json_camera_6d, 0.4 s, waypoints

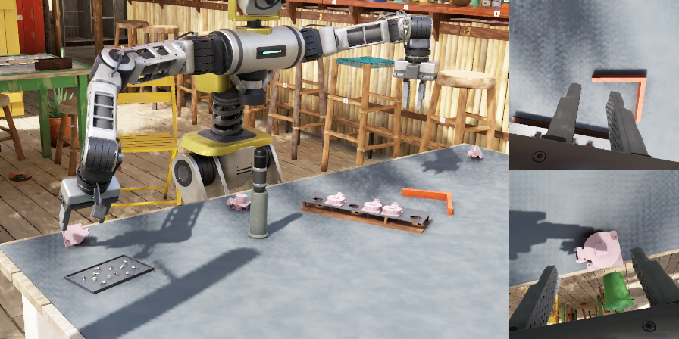R -370 109 1430, -33 67 66, -82 14 -56, 72. L 439 -181 1848, -3 96 29, 89 16 -43, 27. Base. Camera 589, 2 -96 -29
{"right": {"position": [-0.370, 0.109, 1.430], "rotation": [0.467, 0.730, -0.498, -0.818, 0.144, -0.557], "gripper": 0.072}, "left": {"position": [0.439, -0.181, 1.848], "rotation": [0.461, -0.249, 0.852, 0.887, 0.157, -0.434], "gripper": 0.027}, "base": [0.000, 0.000, 0.000]}

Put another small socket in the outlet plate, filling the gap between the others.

{"right": {"position": [-0.382, 0.131, 1.447], "rotation": [0.471, 0.724, -0.503, -0.818, 0.146, -0.556], "gripper": 0.072}, "left": {"position": [0.439, -0.182, 1.848], "rotation": [0.462, -0.248, 0.851, 0.886, 0.158, -0.435], "gripper": 0.027}, "base": [0.000, 0.000, 0.000]}
